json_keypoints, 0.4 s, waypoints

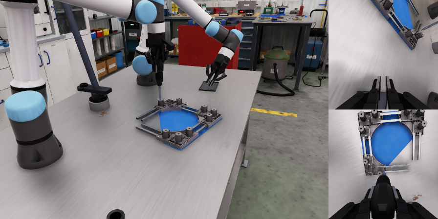R 310 71 981, 0 1 -100, -35 -94 -1, 34. L 477 363 831, -35 -48 -80, -81 -28 52, 10. Camera 791 -895 1283, -39 81 -43, 91 41 -4
{"right": {"points": [310.3, 69.9, 1100.6, 319.5, 96.1, 980.8, 300.8, 45.6, 980.5]}, "left": {"points": [519.3, 420.8, 927.3, 465.1, 358.5, 838.8, 489.6, 367.0, 823.1]}}

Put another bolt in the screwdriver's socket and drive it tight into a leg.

{"right": {"points": [308.3, 70.3, 1083.9, 315.6, 92.3, 964.0, 300.4, 50.3, 963.7]}, "left": {"points": [490.5, 435.5, 933.6, 448.1, 385.2, 831.9, 478.9, 383.8, 824.7]}}
